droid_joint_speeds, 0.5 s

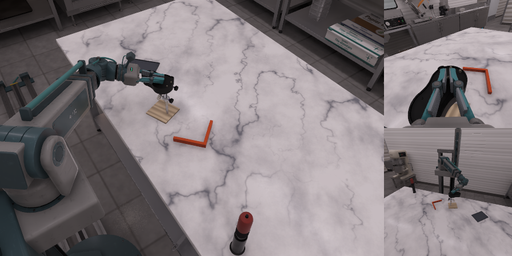R joints -51 71 32 32 -79 -78 -67, 550 273 195, 83 -49 -25, -53 -84 -11, 6. Torso joints 691. Base. Camera 136 -548 972, 37 54 -76, 82 -57 0

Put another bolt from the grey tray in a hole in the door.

[0.00, 0.00, 0.000, 0.000, 0.00, 0.00, 0.00, 0.86, 0.000, 0.000, 0.000, 0.000]
